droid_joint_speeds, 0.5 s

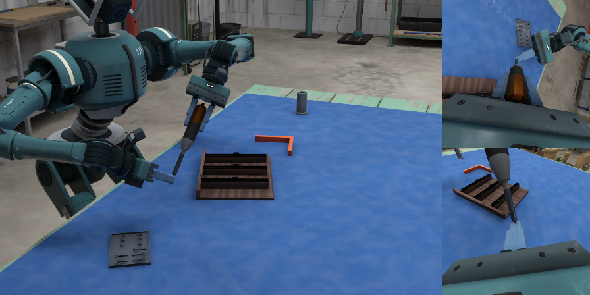R joints 57 71 -67 104 -53 42 -74, 488 -209 105, 33 80 -50, 94 -27 20, 0. L joints 99 13 -85 78 -67 65 8, 491 -106 226, -1 -60 -80, -82 -45 35, 32. Torso joints 282. Base. Camera 1478 -1224 747, -58 73 -37, 78 62 -1

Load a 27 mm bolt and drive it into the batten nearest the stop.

[0.00, 0.00, 0.00, 0.00, 0.00, 0.00, 0.00, 0.92, -0.01, 0.01, 0.01, 0.00, 0.01, -0.01, 0.00, 1.00, 0.000, 0.000, 0.000, 0.000]
